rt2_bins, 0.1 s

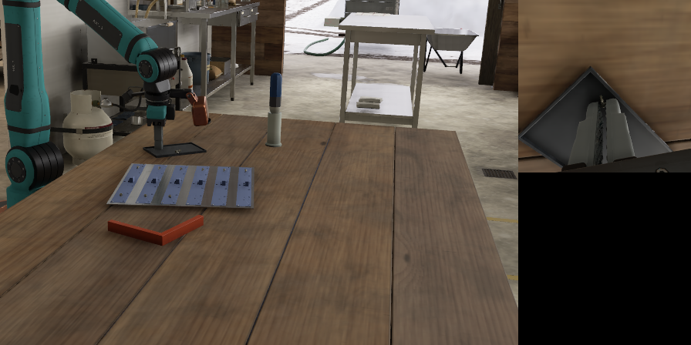R 469 -226 17, 0 15 -99, 0 99 15, 6. Base. Camera 667 -2103 502, 4 96 -29, 100 -3 3

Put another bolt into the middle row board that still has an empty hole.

0 128 128 131 128 128 128 255 128 128 128
